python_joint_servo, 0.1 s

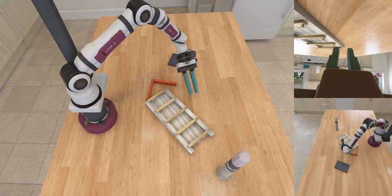R joints -38 60 82 -79 86 -62, 437 100 830, 26 -77 -58, 95 31 1, 17. Camera 282 -392 1489, -7 57 -82, 100 3 -6
arm.servo_j([-0.657, 1.049, 1.431, -1.381, 1.503, -1.075])
arm.gripper.move(0.017)

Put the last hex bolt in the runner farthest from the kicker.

arm.servo_j([-0.695, 1.029, 1.345, -1.214, 1.458, -1.162])
arm.gripper.move(0.012)
